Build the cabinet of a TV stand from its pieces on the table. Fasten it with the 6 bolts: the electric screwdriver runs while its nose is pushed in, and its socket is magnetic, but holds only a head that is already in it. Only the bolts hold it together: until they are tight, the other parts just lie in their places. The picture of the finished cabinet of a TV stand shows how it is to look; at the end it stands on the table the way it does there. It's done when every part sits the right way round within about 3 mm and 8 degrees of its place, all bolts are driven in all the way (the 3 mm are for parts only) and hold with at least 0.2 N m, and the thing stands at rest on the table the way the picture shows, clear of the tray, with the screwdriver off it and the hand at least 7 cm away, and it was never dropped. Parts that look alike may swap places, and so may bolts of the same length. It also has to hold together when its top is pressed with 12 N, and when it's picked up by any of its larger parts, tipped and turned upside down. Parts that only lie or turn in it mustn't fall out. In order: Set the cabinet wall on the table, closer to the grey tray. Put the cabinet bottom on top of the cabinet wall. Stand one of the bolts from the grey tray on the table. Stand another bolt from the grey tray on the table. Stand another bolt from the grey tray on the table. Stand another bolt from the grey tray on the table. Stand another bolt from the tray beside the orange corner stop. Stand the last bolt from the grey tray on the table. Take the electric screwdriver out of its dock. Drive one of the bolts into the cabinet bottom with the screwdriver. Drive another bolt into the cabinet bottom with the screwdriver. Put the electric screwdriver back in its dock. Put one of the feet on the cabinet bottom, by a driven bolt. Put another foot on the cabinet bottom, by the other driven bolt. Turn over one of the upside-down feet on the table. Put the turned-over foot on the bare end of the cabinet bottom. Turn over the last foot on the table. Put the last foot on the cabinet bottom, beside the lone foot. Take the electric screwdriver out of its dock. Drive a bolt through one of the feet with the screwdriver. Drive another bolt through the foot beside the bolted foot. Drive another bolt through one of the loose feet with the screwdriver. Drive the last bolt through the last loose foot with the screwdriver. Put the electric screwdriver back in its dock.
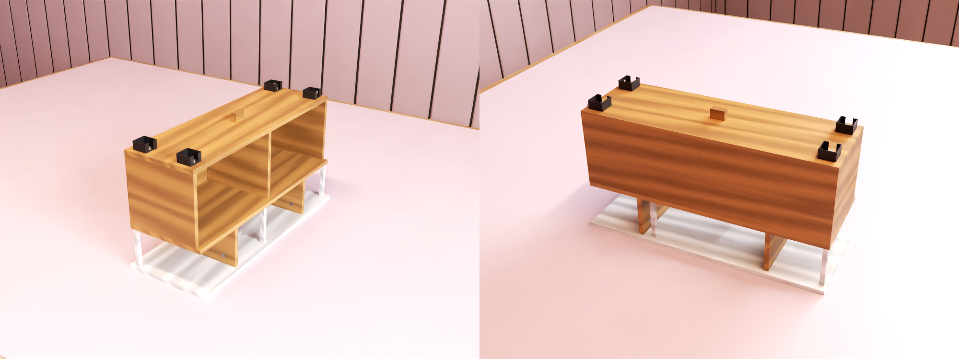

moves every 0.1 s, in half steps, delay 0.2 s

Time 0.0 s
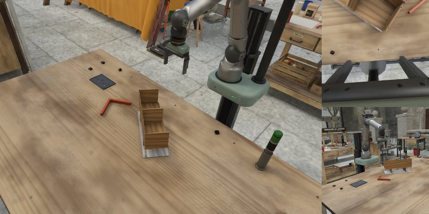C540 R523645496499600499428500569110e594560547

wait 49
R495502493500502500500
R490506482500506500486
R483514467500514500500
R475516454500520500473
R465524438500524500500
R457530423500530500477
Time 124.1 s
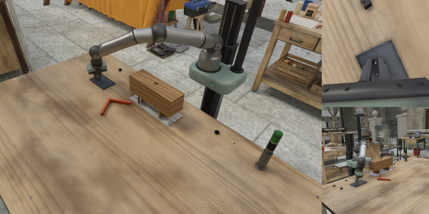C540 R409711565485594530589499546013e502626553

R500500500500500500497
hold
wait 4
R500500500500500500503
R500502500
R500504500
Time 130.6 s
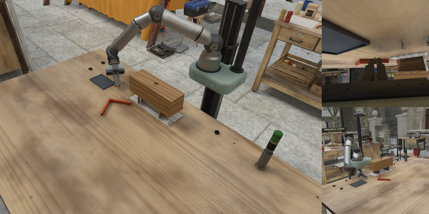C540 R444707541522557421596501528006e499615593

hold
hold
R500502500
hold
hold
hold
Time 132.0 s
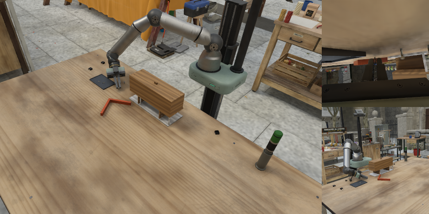C540 R446710540526548416596497528006e497621595

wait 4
R500502500
R500504500
R500506500
hold
hold
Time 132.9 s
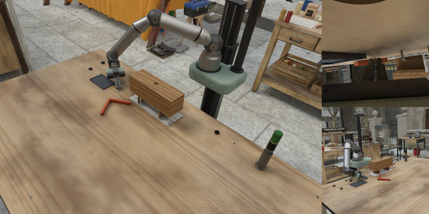C540 R446711540526548416596497528006e497621595

hold
hold
hold
hold
hold
hold
R500502500
R500504500
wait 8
R500504500502500500514
R500504500502500500503
R500502500500500500497
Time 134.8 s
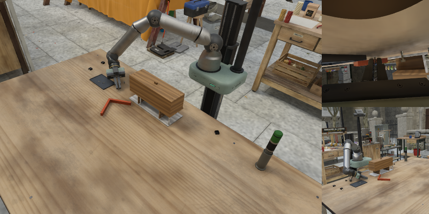C540 R446711540526548416596497528006e497622595

R500500500500500500497
hold
R500500498500500500504
R500500500
hold
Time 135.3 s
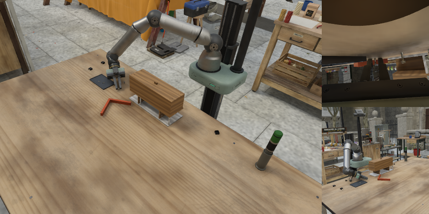C540 R446711540526548416596497528012e497622595

hold
R500500500
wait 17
R500498500
R500494500
R500490500
R500486500
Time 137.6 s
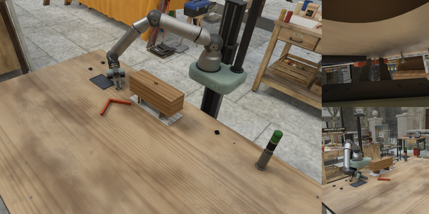C540 R446711540526548416596497528016e497622595

R500480500
R500478500
R500478500
R500482500
R498486500
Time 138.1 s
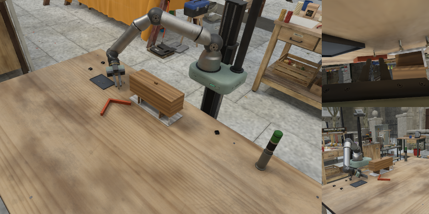C540 R446706540526548416596497528016e498618595

R498492500
hold
hold
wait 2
B500495500
B500483500
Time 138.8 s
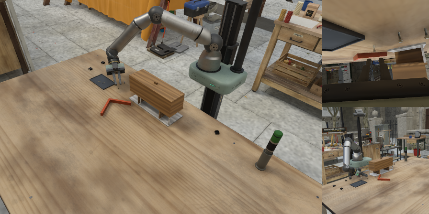C540 R446704540526548416596497528016e499616595

B500468500
R500500502498500500500 B500455500
R500500502 B500448500
B500446500
B500450500
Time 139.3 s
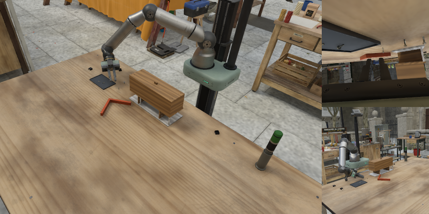C540 R435703551526548416596497528016e490616604

B500458500
B500471500
B500487500
hold
hold
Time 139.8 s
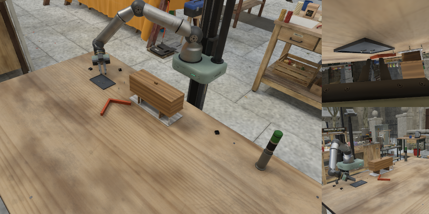C540 R418704568526548416596497528016e472617622

hold
hold
hold
hold
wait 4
R500500500502500500500
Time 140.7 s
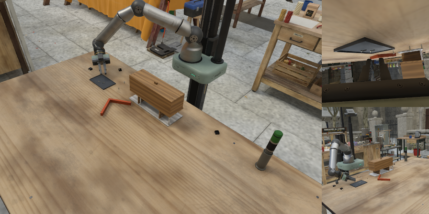C540 R419704567526548416596497528016e471617622

R500500498508500503500
R501502496518500505500
R501504494525498508500
R499504494535498511500
R499506492545498513500
R499506492553500514503
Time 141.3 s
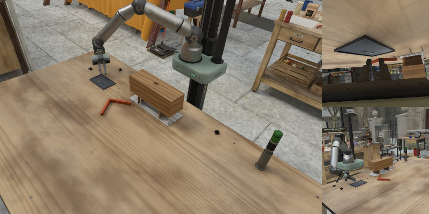C540 R419704566524558423596497528016e473612618

R497504493556502516500
R497502493556506516497
R497502495555512514500
R496502497555518512497
R497502495553524508500
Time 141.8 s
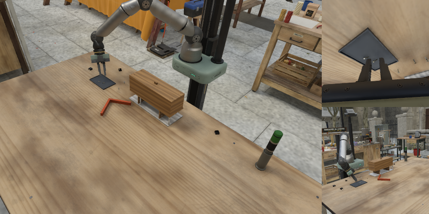C540 R418705564513590459597497525016e483599597

R499500494552528506500
R501500496550534503500
R501498496544538501500
R501500492541540498500
R504500488533544495503
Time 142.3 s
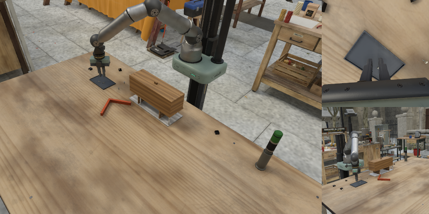C540 R418705563502600505600498499013e493600571

R506498485523550493500
R506498485517552496497
R507500479509552497500
R505500479502546498500
R502498484502540500500
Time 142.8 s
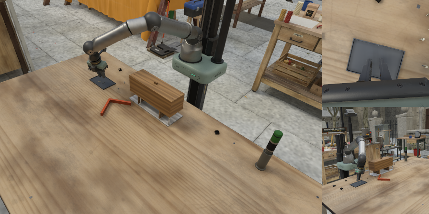C540 R419704560515595529590499455013e493614558

R504500486500530500500
R501500490500520500500
R501500496500512500503
hold
R500500500500500500497
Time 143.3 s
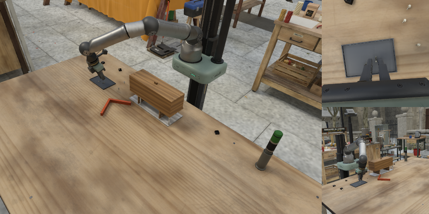C540 R420704555525594524569500428013e490619559

hold
hold
hold
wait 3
R500500500500500500503
hold
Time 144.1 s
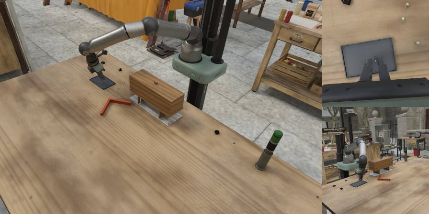C540 R420704555525594523568500427013e490619559

R500500500500500500497
hold
hold
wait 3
R500500500500500500503
hold
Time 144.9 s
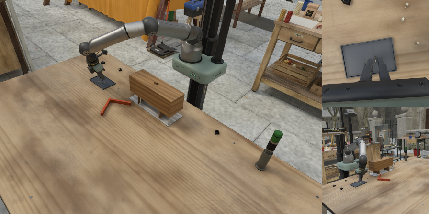C540 R420704555525594523568500427013e490619559

R500500500500500500497
hold
hold
hold
hold
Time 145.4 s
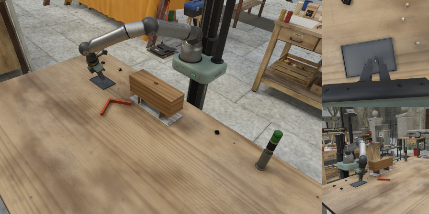C540 R420704555525594523568500427013e490619559

R500504500
R500522500500498500500
R500544500500496500503
R500542500
R500518500500500500497
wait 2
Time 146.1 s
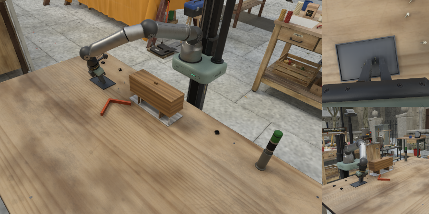C540 R420711555525594524569500428016e489623558

hold
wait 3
R500500500500500500503
hold
R500500500500500500497
hold
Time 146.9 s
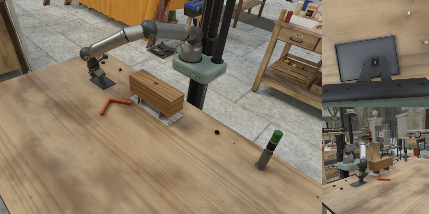C540 R420711555525594524569500428016e489623558

hold
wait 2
R500502500498498500500
R500504500
R500504502500500500503
R500506500
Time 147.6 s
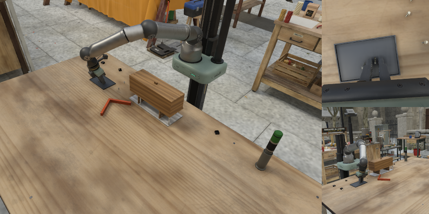C540 R420711555525594523570500428013e489623558

R500506500500500500497
hold
R500508500500500500497
R500506500
R500506500500500500497
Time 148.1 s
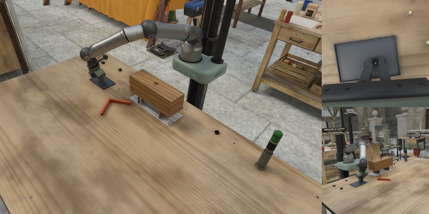C540 R420712555524594523570500428013e488623558

hold
R502504500500500500497
hold
hold
hold
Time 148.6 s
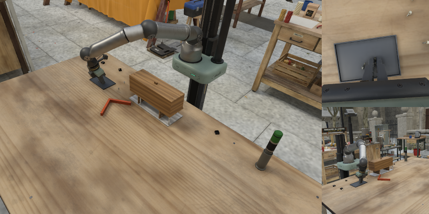C540 R420712555524594523570500428006e489623558

hold
hold
hold
R502506500
hold
hold
hold
hold
R502504500
hold
hold
hold
hold
hold
R502506500
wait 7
Re492498511
hold
hold
hold
hold
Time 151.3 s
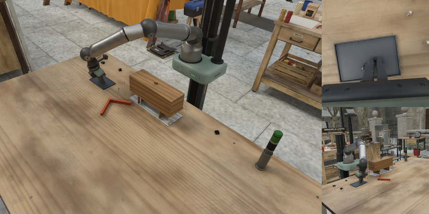C540 R420712555524594523570500428006e488623560

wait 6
R500504500500500498500
hold
R502500500
R502494500
R503484496497500504500
R505476491493500509500
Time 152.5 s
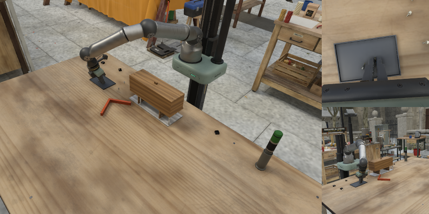C540 R420712555525594523570499428006e488623560

R511470481483500516500
R512466473476500523500
R517464466469500532500
R520464459464498539500
R523460455459498542500
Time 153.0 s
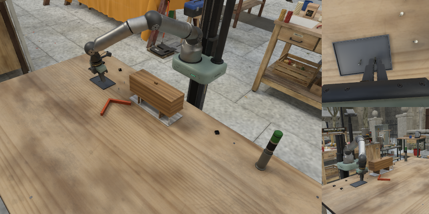C540 R422705551513598512570499428006e495609560

R525460453455498544500
R522464459460498540500
R519470466469500534500
R517474468472500528500e496458580
R512478475476500523500e479472584
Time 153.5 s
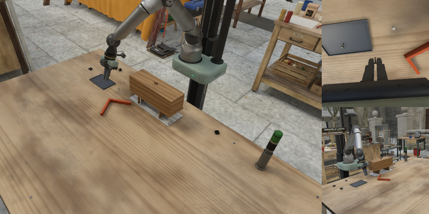C540 R428695539475593474571500430006e510583573

R506486487485500516500e472488577
R507492491491498509500e480496556
R513494492491498505500
R507492491491498507500e517494478
R502490488490500511500
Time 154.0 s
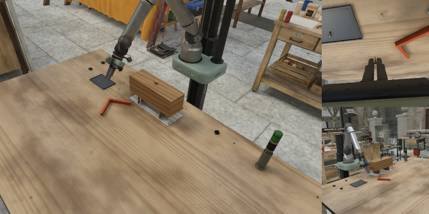C540 R432690534458581458571500430006e507576592

R499488490490500511500e523496467
R504488488491500509500
R503490494491500509500
R506492489490500511500
R511492481483500518500
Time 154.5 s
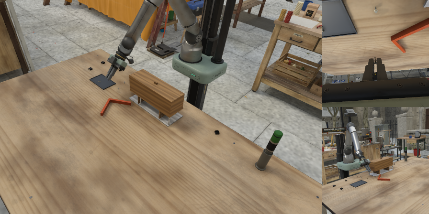C540 R433687531452573451572500430006e512575585

R516492474476498525500
R513504478478500523500
R510522485483500518500
R505542491490500511500
R503558496495500503500
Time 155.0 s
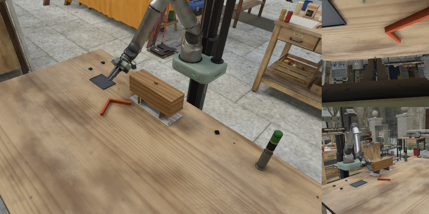C540 R436685526443557441572500431006e516577575

R500562498
R500560500
R502552500
R502542500
R500528500
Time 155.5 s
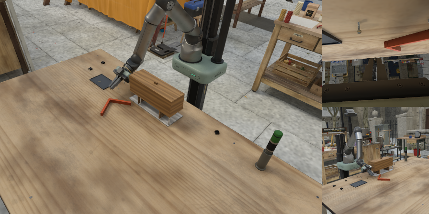C540 R437701525440549437572501431006e508589565

R500518502
R500508500
hold
hold
hold
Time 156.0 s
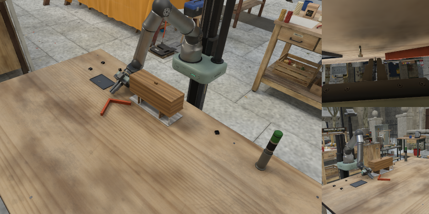C540 R437708525439549437572501431006e505595562

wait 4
R500504500
R498510500498502500500
R496514499
R498510500498500500500
R500504500
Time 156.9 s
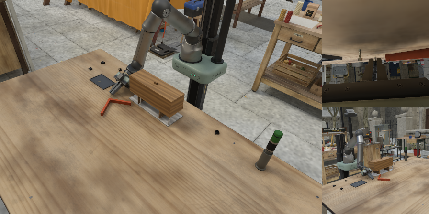C540 R437709525439549437572500430006e504596561

hold
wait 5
R500502500
R500504500
R500506500
hold
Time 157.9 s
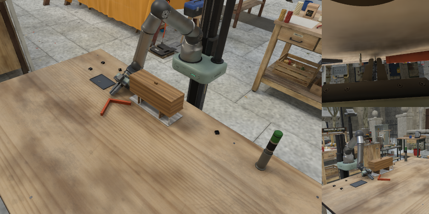C540 R437711525439548437572499430006e503598561

hold
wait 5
R500504500500500500505
R500504500500500500504
hold
hold
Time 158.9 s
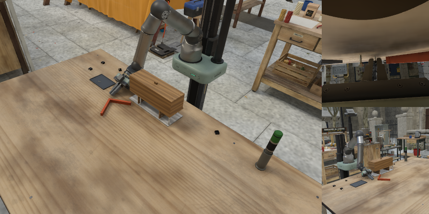C540 R437711525439548437572499430010e503598560

R500500500500500498506
hold
hold
hold
hold
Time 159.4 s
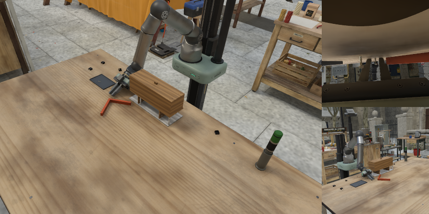C540 R437711525439548437572499430016e502598561

hold
hold
hold
hold
hold
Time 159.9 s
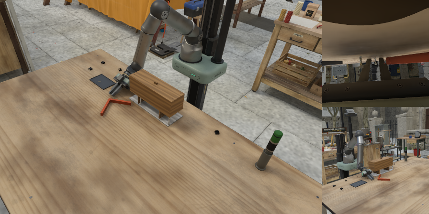C540 R437711525439548437572499430016e502598561

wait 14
R500498500
hold
R500496500
R500492500500500502500
R500484500
R500476500
R500462500
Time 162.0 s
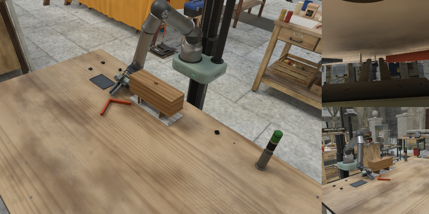C540 R437710525439548437572499430016e503597561

R500446500
R500434500502500500500
R498420500
R497418504502500498500
R495426507505496493500
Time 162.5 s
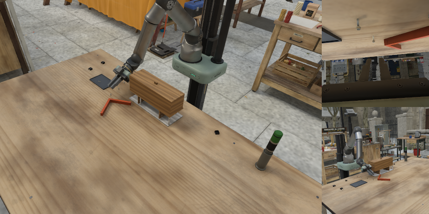C540 R437695525439548437572500430016e509587566

R493442509510490489500
R491462509514480488500
R493482509516472488500e480484564
R492498513518464489500
R494506513518456490500e465510531
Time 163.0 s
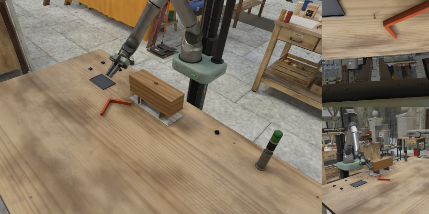C540 R435679526450558436579500439016e516574581

R499514510517448492500
R503516509517440494500
R502514512515438496500
R502514514517438496503
R502514514516438498500
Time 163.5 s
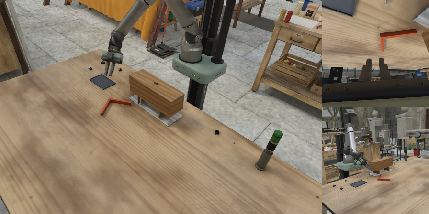C540 R434681530487572431598501482016e506577589

R502512514516438502497
R500512516514438504500
R498512514514438504500
R496512516513440506500
R496510516513440510500
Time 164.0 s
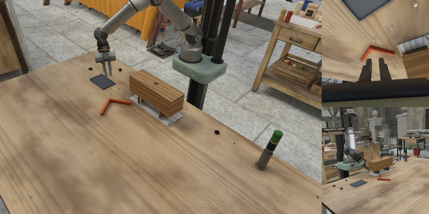C540 R434684533521580444593501535016e495588585

R493510517511440510500
R491512517511438510497
R491512517508438513496
R492510515506440513500
R489510517506440515500
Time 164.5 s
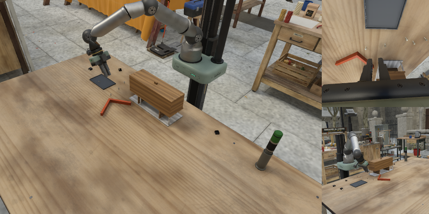C540 R432688538539589476552500585012e488600579

R487510516506438515500
R488508514502438514500
R486510514500440516500
R486510514500440516500e514492486
R486508512498440516500
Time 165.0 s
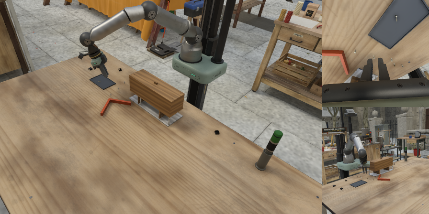C540 R429691543532595501496500600012e488604574

R484508512496440514500
R484508512494440513500
R484510510492440513500
R486508510490438513500
R484510510488438510500
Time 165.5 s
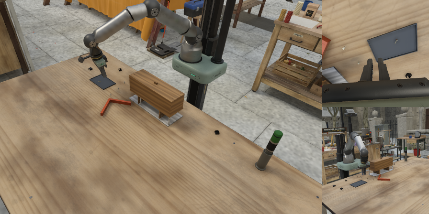C540 R425693546515598511441500581012e491601573

R487508506487440508500
R487508506487440508500
R487508506487440506500
R489510506485440504500
R489508506484438502500
